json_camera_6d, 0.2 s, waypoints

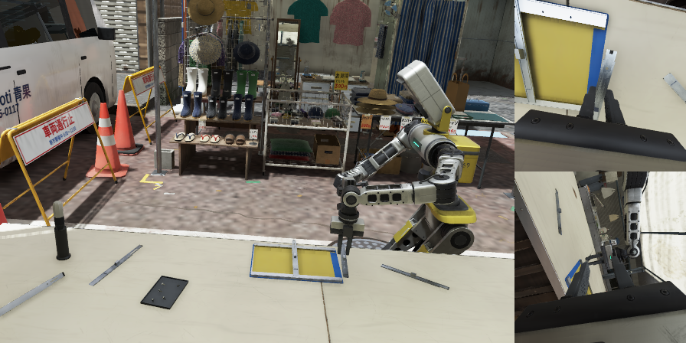R 389 117 1756, 7 34 -94, 4 -94 -34, 40. L 303 278 1539, -5 94 35, 99 9 -9, 18. Base. Camera 1608, 5 -94 -34
{"right": {"position": [0.389, 0.117, 1.756], "rotation": [0.997, 0.011, 0.078, 0.037, -0.940, -0.339], "gripper": 0.040}, "left": {"position": [0.303, 0.278, 1.539], "rotation": [0.119, -0.341, 0.933, 0.991, 0.093, -0.092], "gripper": 0.018}, "base": [0.000, 0.000, 0.000]}

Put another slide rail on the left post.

{"right": {"position": [0.389, 0.118, 1.756], "rotation": [0.997, 0.009, 0.077, 0.034, -0.940, -0.341], "gripper": 0.040}, "left": {"position": [0.274, 0.266, 1.567], "rotation": [0.075, -0.344, 0.936, 0.996, 0.078, -0.052], "gripper": 0.009}, "base": [0.000, 0.000, 0.000]}
